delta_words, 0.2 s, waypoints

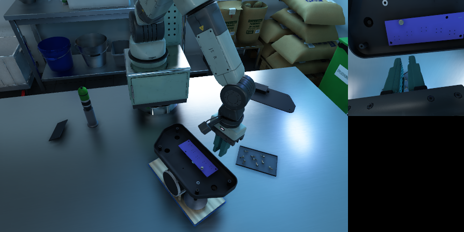R 154 593 466, -6 100 -5, -65 0 76, 13. Camera 1517, 1 69 72, 100 -2 0

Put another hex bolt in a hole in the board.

R right 40 down 1 away 28 tipnear 9 ccw 3 tipleft 11
